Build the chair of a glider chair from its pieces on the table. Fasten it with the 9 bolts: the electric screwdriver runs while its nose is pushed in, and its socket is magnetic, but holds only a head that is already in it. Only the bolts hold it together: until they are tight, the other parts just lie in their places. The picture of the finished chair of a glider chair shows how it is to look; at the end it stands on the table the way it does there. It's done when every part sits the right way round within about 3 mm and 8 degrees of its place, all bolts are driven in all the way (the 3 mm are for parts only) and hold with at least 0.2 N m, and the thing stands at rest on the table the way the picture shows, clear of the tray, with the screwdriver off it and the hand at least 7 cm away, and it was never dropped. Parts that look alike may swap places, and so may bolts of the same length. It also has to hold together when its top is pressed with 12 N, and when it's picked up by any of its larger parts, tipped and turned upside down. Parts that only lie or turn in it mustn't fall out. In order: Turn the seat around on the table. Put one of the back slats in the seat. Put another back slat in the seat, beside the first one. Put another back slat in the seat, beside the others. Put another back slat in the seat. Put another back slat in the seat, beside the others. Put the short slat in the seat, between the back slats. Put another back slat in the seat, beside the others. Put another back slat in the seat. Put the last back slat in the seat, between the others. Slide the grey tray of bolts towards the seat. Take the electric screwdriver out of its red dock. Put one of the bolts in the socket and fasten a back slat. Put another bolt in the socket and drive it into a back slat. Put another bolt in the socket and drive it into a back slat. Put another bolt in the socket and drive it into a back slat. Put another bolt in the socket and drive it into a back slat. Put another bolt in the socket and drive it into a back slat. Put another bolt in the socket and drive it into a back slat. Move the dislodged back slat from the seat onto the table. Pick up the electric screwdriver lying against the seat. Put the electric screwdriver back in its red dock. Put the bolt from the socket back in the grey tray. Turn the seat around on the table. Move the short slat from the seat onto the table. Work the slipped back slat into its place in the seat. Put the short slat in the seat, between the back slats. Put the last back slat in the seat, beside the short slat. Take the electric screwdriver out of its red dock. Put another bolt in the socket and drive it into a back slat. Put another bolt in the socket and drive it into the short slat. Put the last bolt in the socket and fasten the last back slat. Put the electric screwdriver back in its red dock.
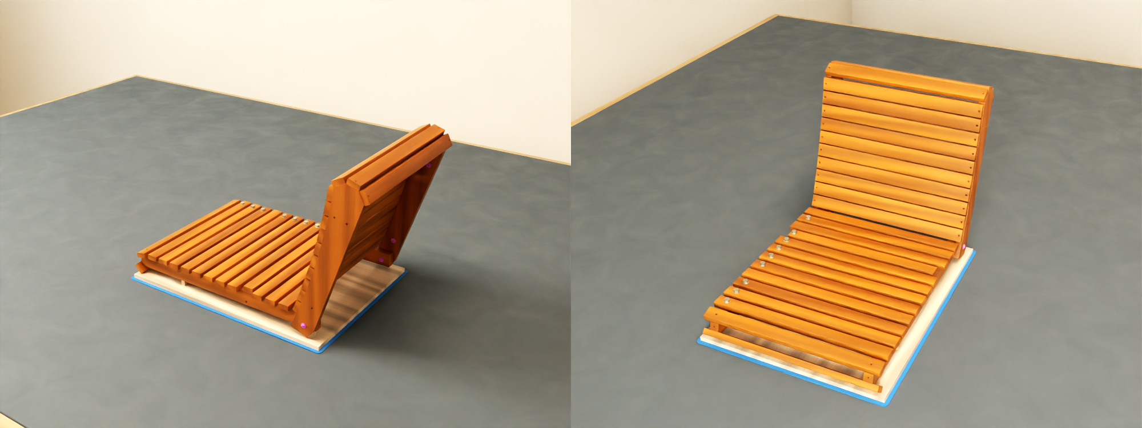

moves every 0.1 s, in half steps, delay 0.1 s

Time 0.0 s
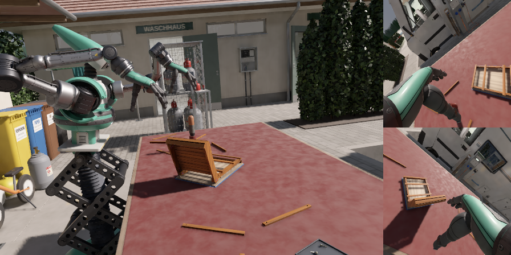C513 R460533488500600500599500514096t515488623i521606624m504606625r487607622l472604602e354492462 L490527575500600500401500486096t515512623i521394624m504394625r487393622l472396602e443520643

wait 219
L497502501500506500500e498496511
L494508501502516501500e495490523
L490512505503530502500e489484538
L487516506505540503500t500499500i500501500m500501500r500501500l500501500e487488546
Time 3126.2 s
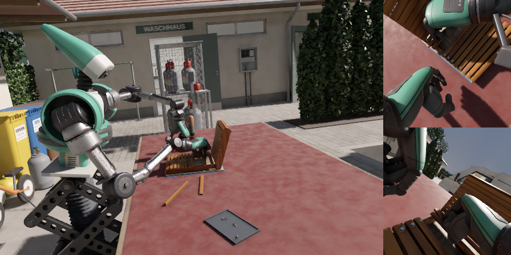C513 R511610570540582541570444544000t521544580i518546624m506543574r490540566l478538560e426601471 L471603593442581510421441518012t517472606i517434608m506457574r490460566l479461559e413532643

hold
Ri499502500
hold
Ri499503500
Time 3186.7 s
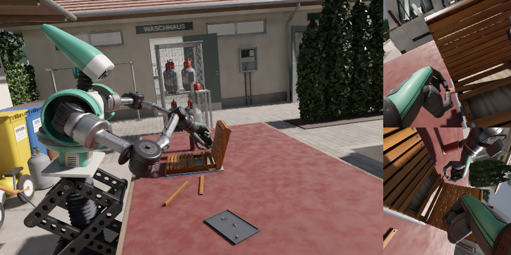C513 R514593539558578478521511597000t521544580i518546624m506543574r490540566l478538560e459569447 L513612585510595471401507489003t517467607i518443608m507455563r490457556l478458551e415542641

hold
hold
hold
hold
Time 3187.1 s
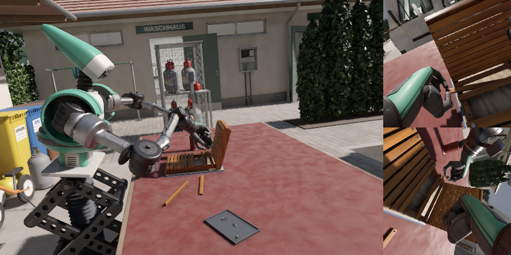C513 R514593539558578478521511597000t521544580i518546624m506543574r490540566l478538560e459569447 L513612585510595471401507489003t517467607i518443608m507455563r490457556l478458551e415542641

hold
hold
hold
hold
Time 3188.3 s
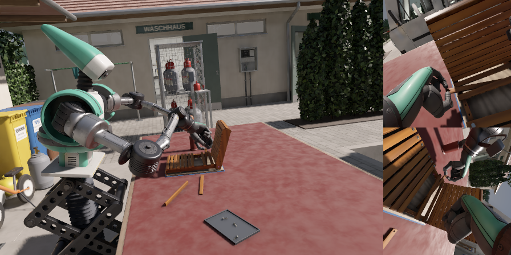C513 R514593539558578478521511597000t521544580i518546624m506543574r490540566l478538560e459569447 L513612585510595471401507489003t517467607i518443608m507455563r490457556l478458551e415542641

hold
hold
hold
hold
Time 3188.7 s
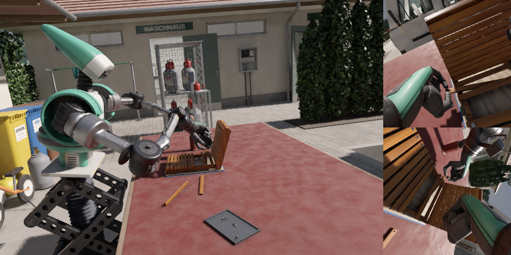C513 R514593539558578478521511597000t521544580i518546624m506543574r490540566l478538560e459569447 L513612585510595471401507489003t517467607i518443608m507455563r490457556l478458551e415542641

hold
hold
hold
hold
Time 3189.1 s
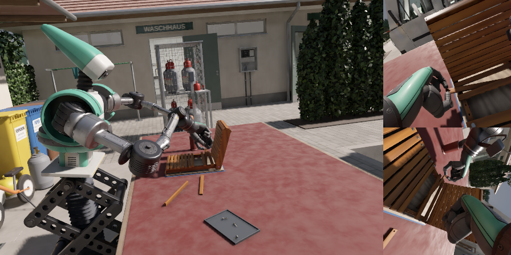C513 R514593539558578478521511597000t521544580i518546624m506543574r490540566l478538560e459569447 L513612585510595471401507489003t517467607i518443608m507455563r490457556l478458551e415542641

hold
hold
hold
hold
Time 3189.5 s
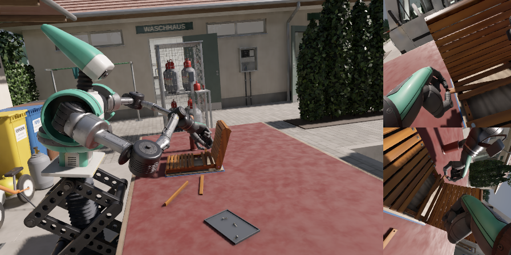C513 R514593539558578478521511597000t521544580i518546624m506543574r490540566l478538560e459569447 L513612585510595471401507489003t517467607i518443608m507455563r490457556l478458551e415542641

hold
hold
hold
hold
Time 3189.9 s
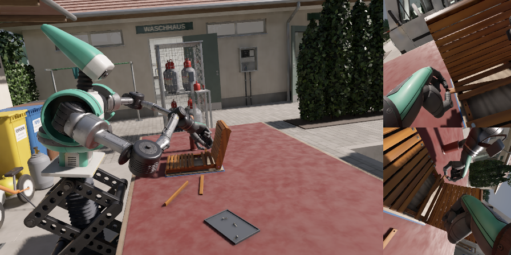C513 R514593539558578478521511597000t521544580i518546624m506543574r490540566l478538560e459569447 L513612585510595471401507489003t517467607i518443608m507455563r490457556l478458551e415542641

hold
hold
hold
hold
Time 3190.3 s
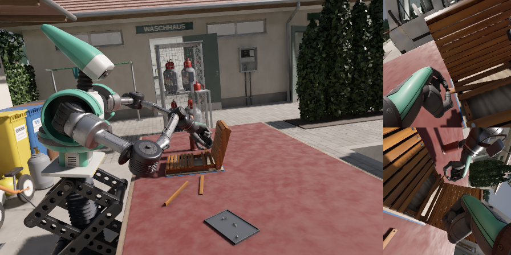C513 R514593539558578478521511597000t521544580i518546624m506543574r490540566l478538560e459569447 L513612585510595471401507489003t517467607i518443608m507455563r490457556l478458551e415542641

Lt500497499
hold
hold
hold
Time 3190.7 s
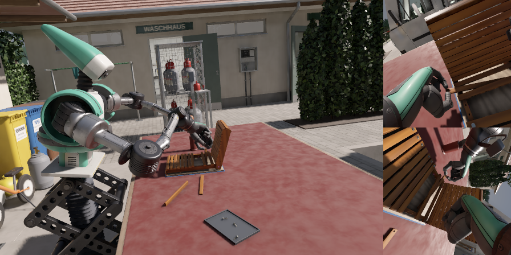C513 R514593539558578478521511597000t521544580i518546624m506543574r490540566l478538560e459569447 L513612585510595471401507489003t517467607i518443608m507455563r490457556l478458551e415542641

hold
Lt500496497
hold
L500500500
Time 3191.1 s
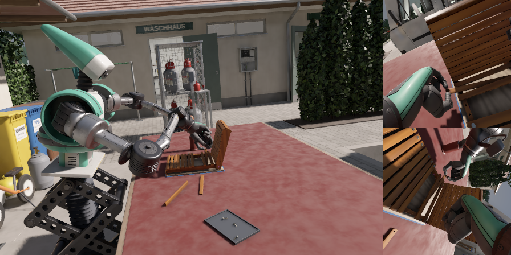C513 R514593539558578478521511597000t521544580i518546624m506543574r490540566l478538560e459569447 L513612585510595471401507489003t517467607i519443607m507455563r490457556l478458551e415542641

hold
hold
hold
L500498500503498499500
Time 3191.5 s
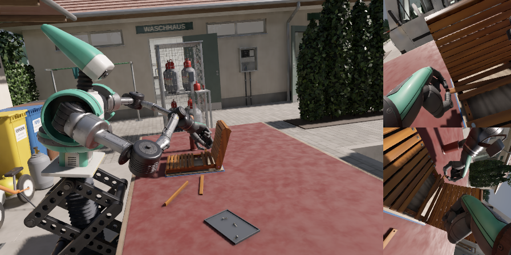C513 R514593539558578478521511597000t521544580i518546624m506543574r490540566l478538560e459569447 L513612585510595471401507489003t517467607i519443607m507455563r490457556l478458551e415542641

L498498499t501495497
L497498501503496499500i501504498
L494500501500492500500
L494500501500490500500
